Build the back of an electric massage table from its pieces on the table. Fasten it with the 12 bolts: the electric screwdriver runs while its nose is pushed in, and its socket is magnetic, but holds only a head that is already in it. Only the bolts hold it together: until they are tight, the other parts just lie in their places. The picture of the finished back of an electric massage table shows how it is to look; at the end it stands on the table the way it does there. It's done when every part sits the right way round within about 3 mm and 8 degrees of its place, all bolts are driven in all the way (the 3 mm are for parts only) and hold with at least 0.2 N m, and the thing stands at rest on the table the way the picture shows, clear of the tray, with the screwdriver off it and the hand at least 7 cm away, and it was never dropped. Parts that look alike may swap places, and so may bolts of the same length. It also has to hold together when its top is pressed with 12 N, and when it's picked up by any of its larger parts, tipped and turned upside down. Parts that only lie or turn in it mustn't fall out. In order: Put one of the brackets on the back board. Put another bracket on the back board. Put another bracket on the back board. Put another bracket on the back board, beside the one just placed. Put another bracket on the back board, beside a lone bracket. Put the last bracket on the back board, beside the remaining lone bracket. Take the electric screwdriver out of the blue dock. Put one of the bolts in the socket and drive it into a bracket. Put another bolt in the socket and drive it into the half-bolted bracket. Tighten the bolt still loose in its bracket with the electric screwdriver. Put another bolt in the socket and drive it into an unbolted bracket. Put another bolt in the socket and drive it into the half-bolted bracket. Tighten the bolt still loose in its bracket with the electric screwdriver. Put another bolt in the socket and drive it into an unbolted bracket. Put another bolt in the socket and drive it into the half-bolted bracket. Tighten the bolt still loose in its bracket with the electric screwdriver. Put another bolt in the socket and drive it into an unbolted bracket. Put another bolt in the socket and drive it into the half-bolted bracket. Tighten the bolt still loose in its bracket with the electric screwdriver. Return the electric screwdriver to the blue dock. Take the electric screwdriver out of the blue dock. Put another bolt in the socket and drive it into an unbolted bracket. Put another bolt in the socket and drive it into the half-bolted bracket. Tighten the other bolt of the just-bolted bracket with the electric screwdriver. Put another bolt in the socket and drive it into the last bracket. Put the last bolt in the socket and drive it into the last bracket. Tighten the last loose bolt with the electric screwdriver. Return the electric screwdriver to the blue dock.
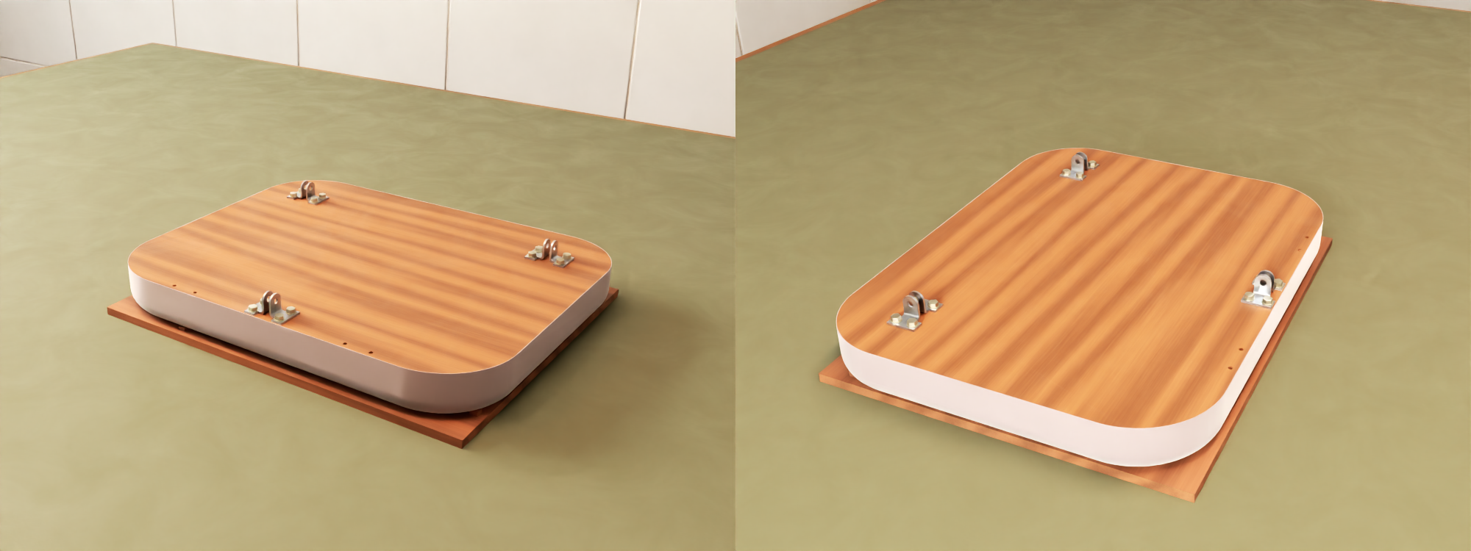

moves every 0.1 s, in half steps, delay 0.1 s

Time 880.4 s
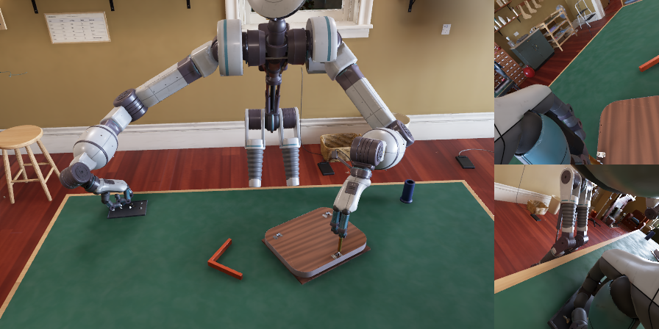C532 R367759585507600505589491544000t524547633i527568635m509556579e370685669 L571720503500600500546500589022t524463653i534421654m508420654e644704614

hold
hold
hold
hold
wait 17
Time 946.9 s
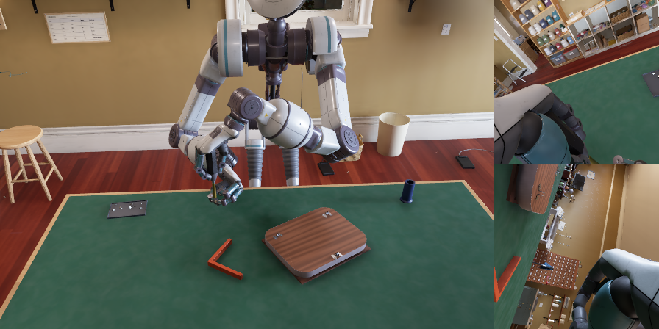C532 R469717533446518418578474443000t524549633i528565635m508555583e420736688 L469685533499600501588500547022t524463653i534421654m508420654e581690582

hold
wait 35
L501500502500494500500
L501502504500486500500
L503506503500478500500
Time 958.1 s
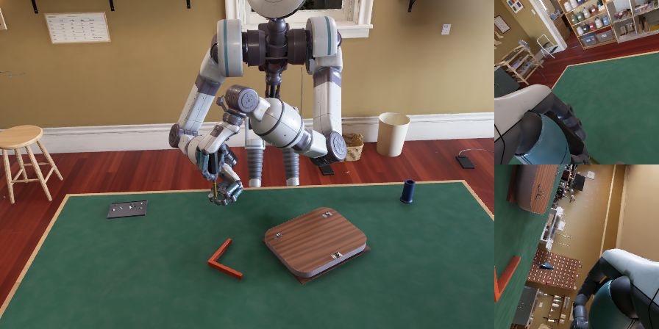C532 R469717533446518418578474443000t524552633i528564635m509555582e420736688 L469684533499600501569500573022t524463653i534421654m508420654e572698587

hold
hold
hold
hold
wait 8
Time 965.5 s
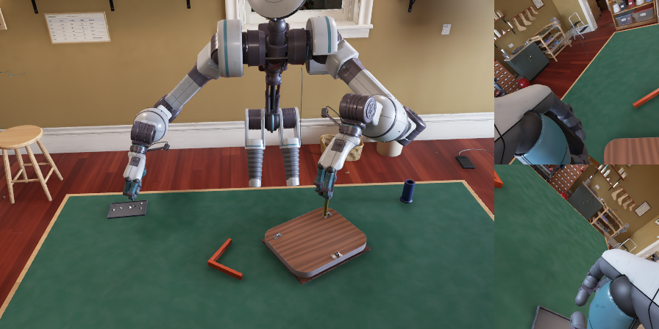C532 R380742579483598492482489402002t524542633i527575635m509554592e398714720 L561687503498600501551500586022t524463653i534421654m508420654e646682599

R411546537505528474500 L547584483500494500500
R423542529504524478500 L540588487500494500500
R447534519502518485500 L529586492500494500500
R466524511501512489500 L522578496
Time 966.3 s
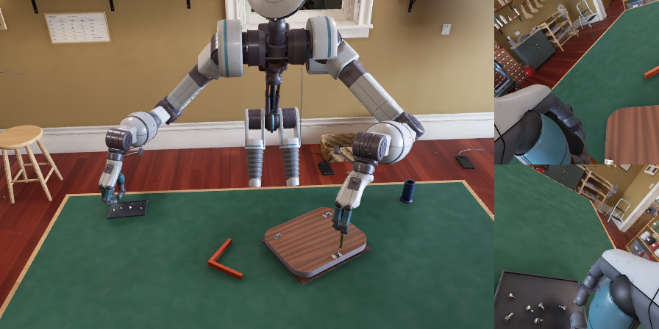C532 R363753586501600497462498408002t524542633i527575635m509554592e400715721 L571715500499600501546500589022t524463653i534421654m508420654e650693609

R500500500500500500500 L500498500498500501500
hold
hold
Lm500514494
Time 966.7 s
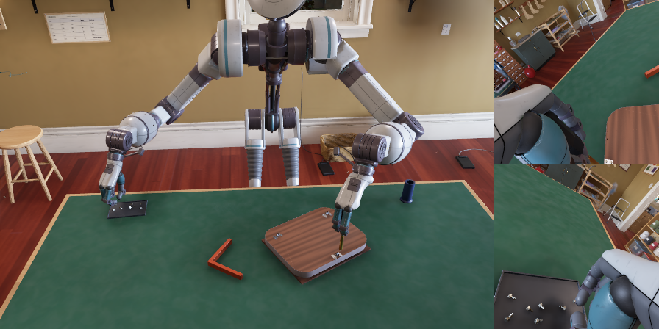C532 R363753586501600497462498408002t524542633i527575635m509554592e400715721 L571715500499600500546500589022t524463653i534421654m508420654e650693610

hold
hold
hold
hold
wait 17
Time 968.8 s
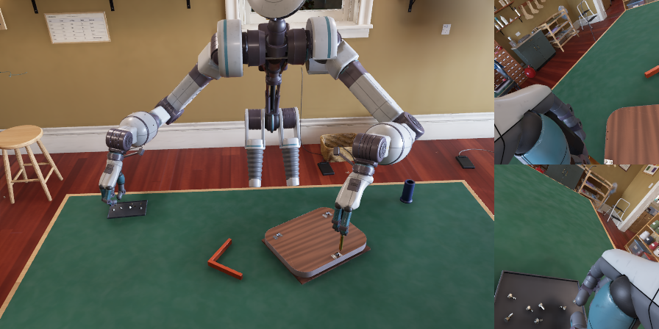C532 R363753586501600497462498408002t524542633i527575635m509554592e400715721 L571715500499600500546500589022t524463653i534421654m508420654e650693610

hold
hold
hold
hold
hold
hold
Lt501474491
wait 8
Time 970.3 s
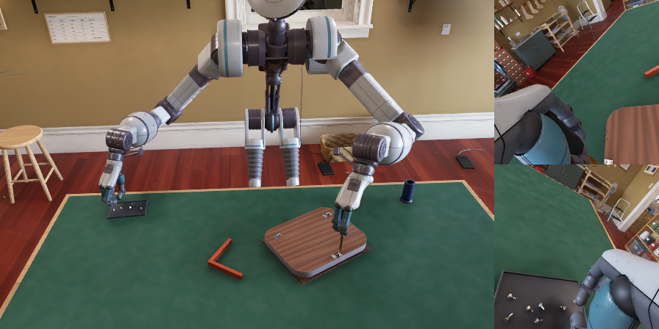C532 R363753586501600497462498408002t524542633i527575635m509554592e400715721 L571715500499600500546500589022t524463653i534421654m508420654e650693610

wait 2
Lt500474491m500514495
R502502499500502500500 L501500502
R505506496500506500500 L501504504
R510510491500508500500 L503508503501500502500
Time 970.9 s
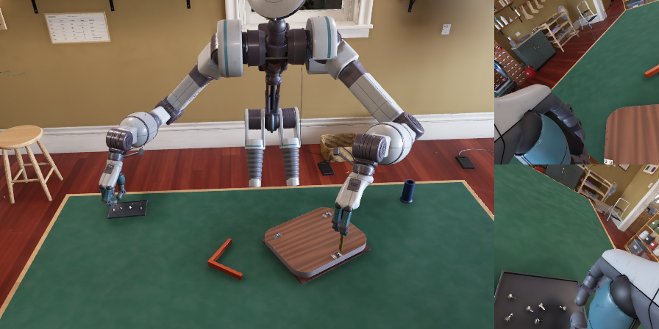C532 R363753585501600497460498408002t524542633i527575635m509554592e401716721 L571716500499600500546500589022t524463653i534421654m509420655e650693610

R511514487500510500500 L505512503
R511518487500510500500 L505514503
R509520489498510501500 L502514501
R507520494498508501500 L502512501
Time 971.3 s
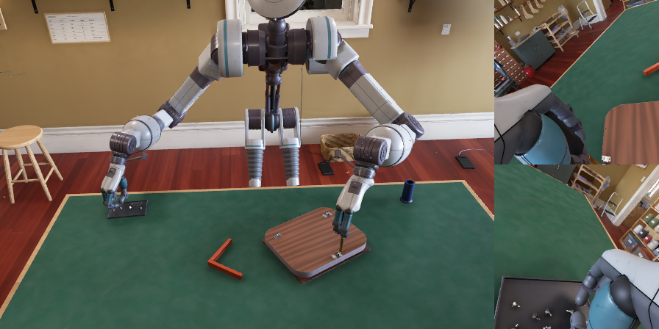C532 R365756583501600497455498411002t524542633i527575635m509554592e403718718 L572718500498600501546500589022t524463653i534421654m509420655e651694611

R505518495500506500500 L501508502
R501512498 L501504502
R500508500t500502500i500498500
Rt500505500i500495500
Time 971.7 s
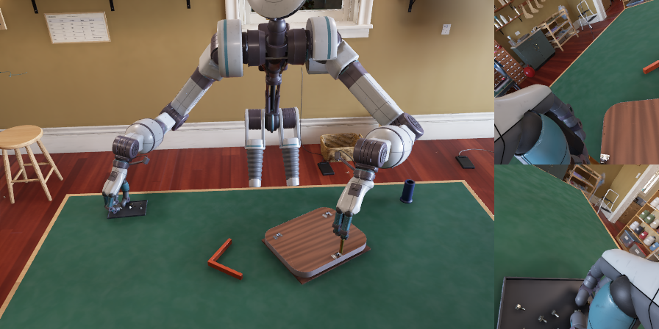C532 R366759582501600497452498413001t524542633i527574635m509554592e406721717 L572720500498600501546501589022t524463653i534421654m509420655e651695612

L500498500
Ri500496501
Rt500503501i500496501
Rt500503500i500496500
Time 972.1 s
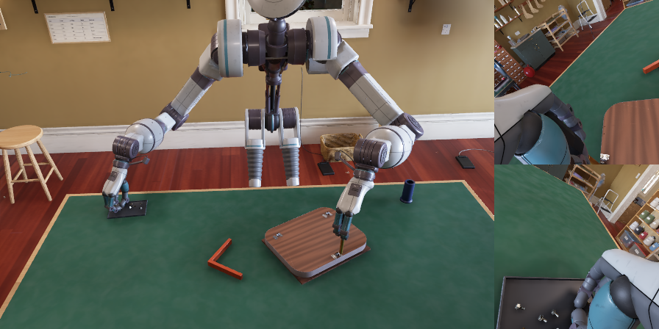C532 R366759582501600497452497413000t524547633i527569635m509554592e406721717 L572720500498600501546501589022t524463653i534421654m509420655e651695612

Rt500499500i500500499
Rt500501498i500499498m500500498
Ri501498499m500500496
Rt501502499
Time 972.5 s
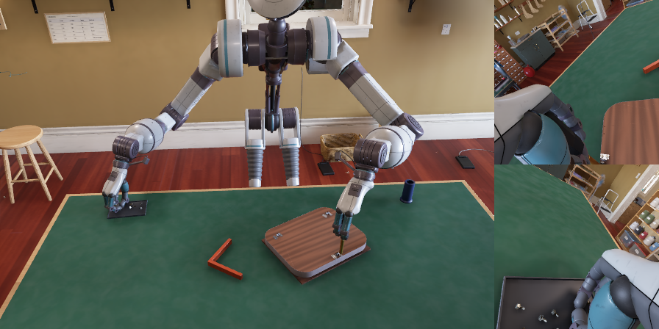C532 R366759582501600497452498413000t524547632i527568634m509554591e406721717 L572720500498600501546501589022t524463653i534421654m509420655e651695612

Rm500500496
Rt501503499i500497499m500500496
Ri500496499m500500496
Rt500503499m500500496e493492504 Le472532504
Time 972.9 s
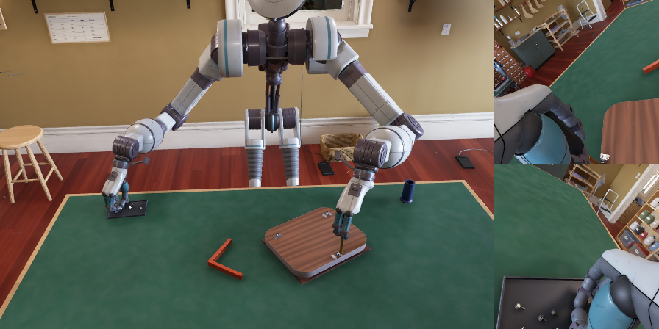C532 R366759582501600497452498413000t524547632i528568635m509554585e406721717 L572720500498600501546501589022t524463653i534421654m509420655e651695612

Rm500500496
Rt501504498m500500496
hold
Rm500501498
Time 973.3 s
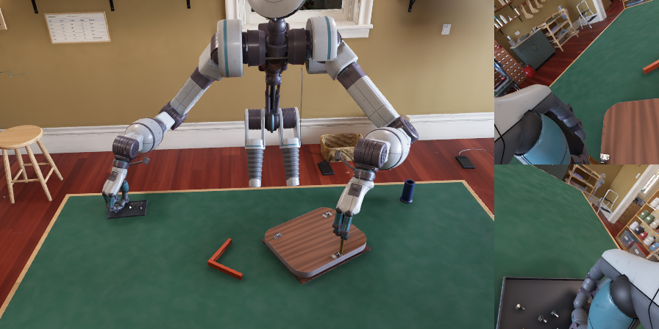C532 R366759582501600497452497413000t524547632i528567635m509554581e405720718 L572720500498600501546501589022t524463653i534421654m509420655e647699613

hold
Rm500501498
Rm500501499
Rt500504499
Ri501496498
hold
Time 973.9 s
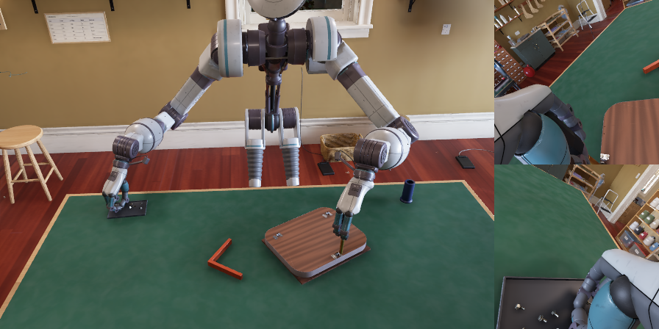C532 R366759582501600497452497413000t524547632i528567635m509556579e405720718 L572720500498600501546500589022t524463653i534421654m509420655e647699613

hold
hold
hold
Lt501474491
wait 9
Rt501503499
hold
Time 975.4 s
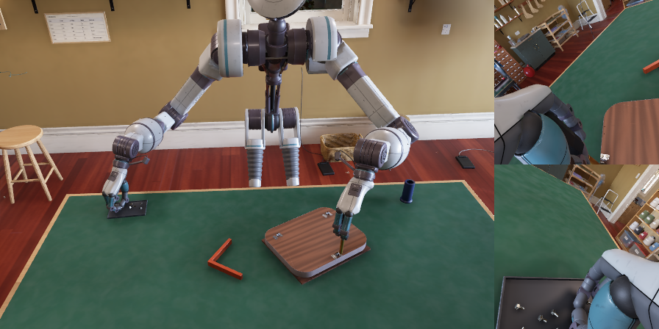C532 R366759582501600497452497413000t524548633i528567635m509556579e405720718 L572720500498600501546500589022t524463653i534421654m509420655e647699613

hold
hold
R500498500
R502492499
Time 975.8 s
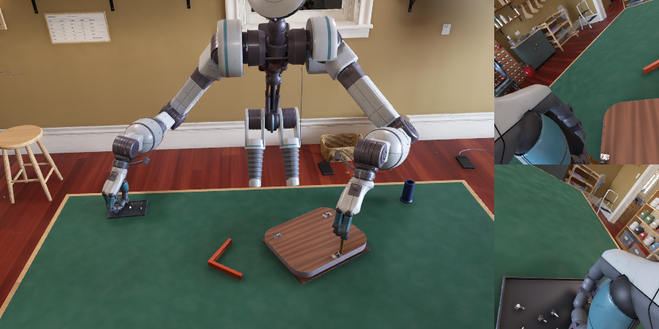C532 R366759582501600497452497413000t525548633i528567635m509556579e405720718 L572720500498600501546500589022t524463653i534421654m509420655e647699613

R509478495500496500500 L500498500
R524466489500492500500
R546462479500484500500 L500500500
R568466469500476500500
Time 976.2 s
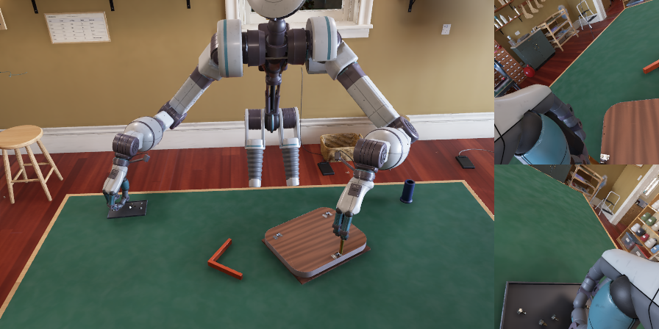C532 R368755581501600497454497411000t525548633i528567635m509556579e403719717 L572720500498600501546501589022t524463653i534421654m509420655e647699613

R584472458500472500500 L500502500
R593482454500470500500
R597494455499468498500
R597504455498468499500 L500500500
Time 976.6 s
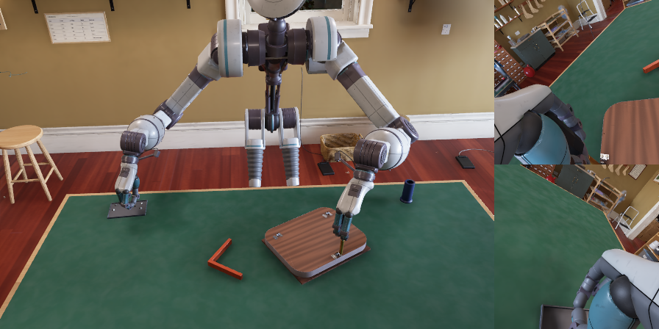C532 R384750573500600497471497404000t525548633i528567635m509556579e399717712 L572721500498600500546501589022t524463653i534421654m509420655e647699613

R592518456498470499500
R583530461499470498500 L498502501
R560542471499476498500
R538544481499482498500 L498500501
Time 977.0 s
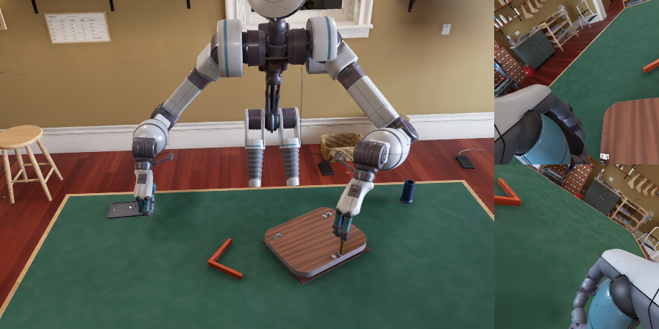C532 R403752565501600497492497400000t525548633i528567635m509556579e396717705 L572721500498600501546500589022t524463653i534421654m509420655e647699613

R519534493
R506516498498496499500i500497498
R500506500t500501500i500499500
Rt500499500i500501500
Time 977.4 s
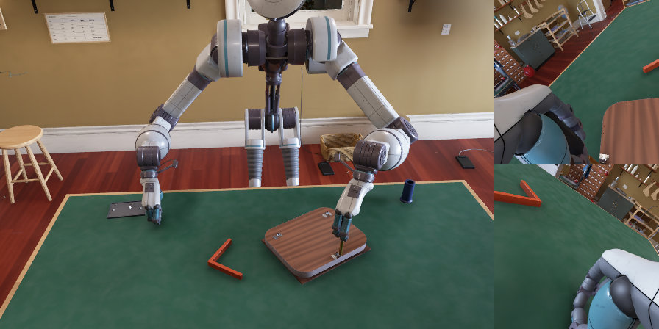C532 R408759562502600497500497400000t525548633i528567635m509556579e397718703 L572722500498600500546501589022t524463653i534421654m509420655e647700613

R500502500
Rt500499500i500501500 L500500500
Rt500498500i500502500
Rt500495500i499506500m500499506
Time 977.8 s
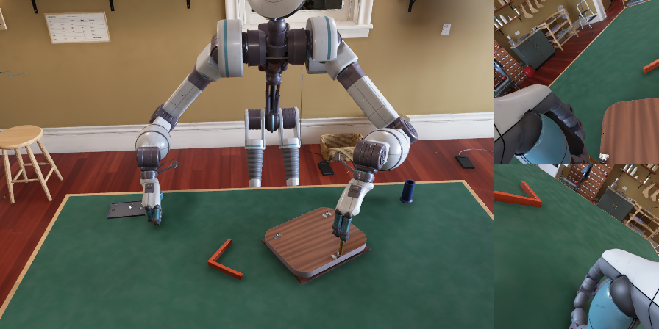C532 R408760562502600496501496400000t524547633i528568635m509556579e397718703 L572722500498600500546501589022t524463653i534421654m509420655e647700613

Ri499506500m500500507
Rm500500507
Rm500500507
R500498500m500499506
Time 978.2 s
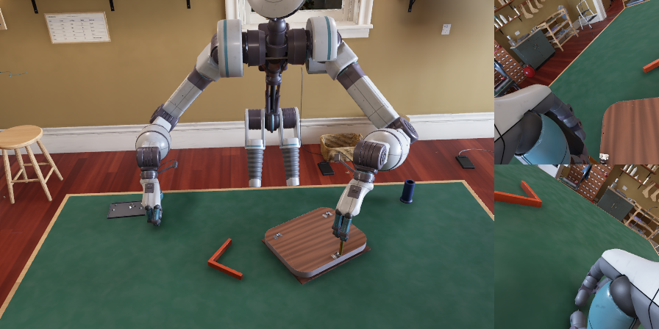C532 R408760562502600496501496400003t524542633i527575635m509555586e397718703 L572722500498600500546501589022t524463653i534421654m509420655e647700613

R500496500m500499505
R498492501501498498500
R496488501502494493500
R492484502504490491500m500500501
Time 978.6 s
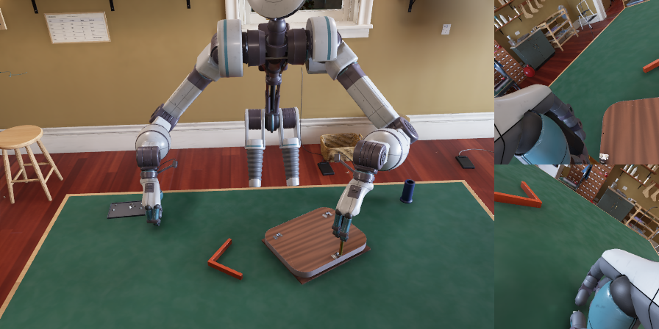C532 R408759562503600497501497400002t524542633i527575635m509554592e397718703 L572722500498600500546501589022t524463653i534421654m509420655e647700613

R488482501505486486500
R484482502507482481500
R482482503509480479500
R482486503507482481500
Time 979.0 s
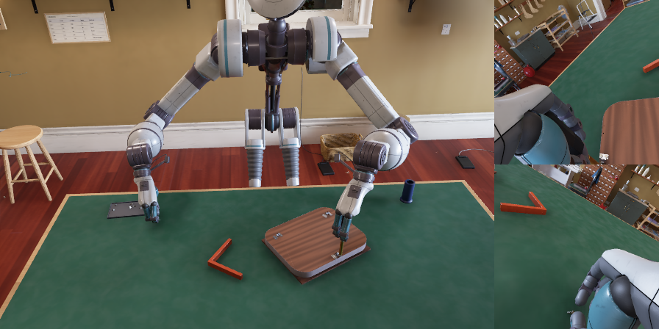C532 R406755563512599501510499401002t524542633i527575635m509554593e390712701 L572722500498600500546501589022t524463653i534421654m509420655e647700613

R486492502506488486500
R490496503504492491500
R497498503503496495500
hold
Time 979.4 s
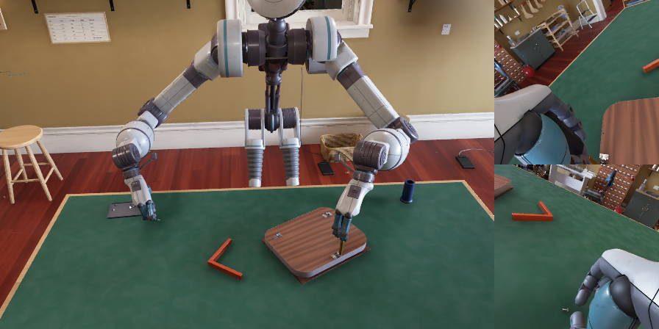C532 R404753563522597506521502402002t524542633i527575635m509554593e386708698 L572722500498600500546501589022t524463653i534421654m509420655e647700613

R500498500
hold
Re451436503 Le458542505
hold
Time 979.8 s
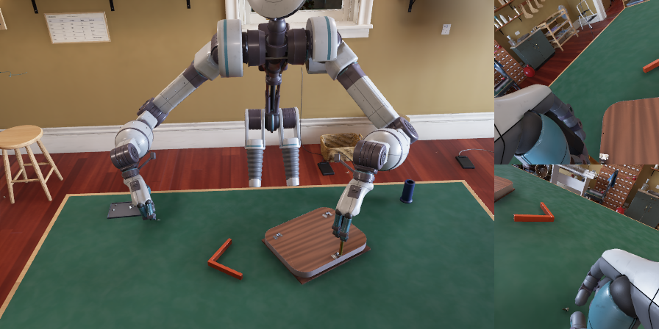C532 R404753563522597507521502402002t524542633i527575635m509554593e385707697 L572722500498600500546501589022t524463653i534421654m509420655e647700613

L497500503502500499500
hold
hold
hold
